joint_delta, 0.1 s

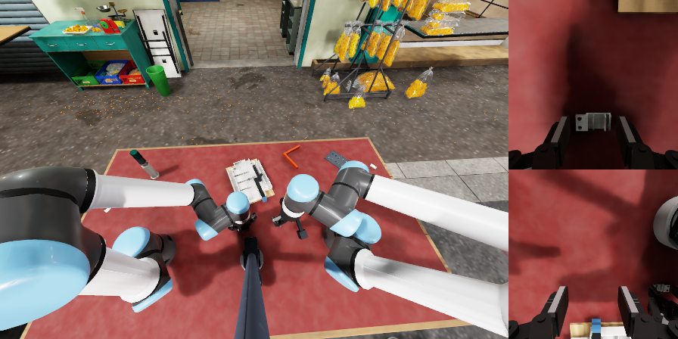R joints 50 -33 139 106 90 33, 112 -146 173, -1 1 -100, -30 95 1, 50. L joints 58 6 138 143 90 -104, 145 34 30, 0 -1 -100, 31 -95 1, 47. Camera -89 -5 852, 56 -4 -83, -6 -100 0

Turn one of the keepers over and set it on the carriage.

R500501500499500500500 L500506503511500500500
